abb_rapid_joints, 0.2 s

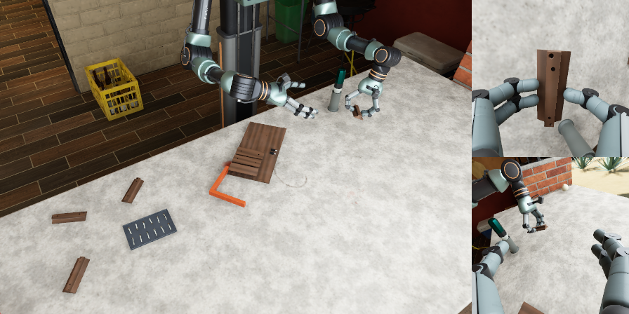R joints 9 22 95 87 -74 31, 541 -153 251, 33 88 -33, 91 -40 -15, 118, tips 0 -68 145, 12 67 147, -12 67 146. L joints 27 -5 71 16 -97 52, 559 113 92, 0 -35 -94, -68 -69 25, 30, tips 0 25 130, 12 -22 131, -12 -22 131. Torso joints 780. Base. Camera 1256 -883 964, -60 38 -70, 53 85 0
T_ROB_R: MoveAbsJ [9.3,22.1,94.9,87.4,-74.4,30.5], vmax, fine, tool0;
T_ROB_R: g_MoveTo 118.1;
T_ROB_R: Set_thumb [0.0,-68.3,145.0];
T_ROB_R: Set_index [11.5,67.0,146.6];
T_ROB_R: Set_middle [-11.5,66.9,146.4];
T_ROB_L: MoveAbsJ [26.6,-5.4,71.4,15.6,-96.6,51.8], vmax, fine, tool0;
T_ROB_L: g_MoveTo 30.0;
T_ROB_L: Set_thumb [0.0,25.2,129.8];
T_ROB_L: Set_index [11.5,-21.8,130.9];
T_ROB_L: Set_middle [-11.5,-21.9,130.9];
Set_torso [780.4];
Set_base [0.0,0.0,0.0];

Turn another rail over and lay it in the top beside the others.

T_ROB_R: MoveAbsJ [16.8,14.7,78.8,95.4,-85.2,11.3], vmax, fine, tool0;
T_ROB_R: g_MoveTo 118.0;
T_ROB_L: MoveAbsJ [26.3,-1.2,72.6,35.4,-96.7,62.6], vmax, fine, tool0;
T_ROB_L: g_MoveTo 15.0;
T_ROB_L: Set_thumb [0.0,16.4,125.6];
T_ROB_L: Set_index [11.5,-14.9,127.8];
T_ROB_L: Set_middle [-11.5,-15.1,127.8];
Set_base [0.0,0.2,0.0];
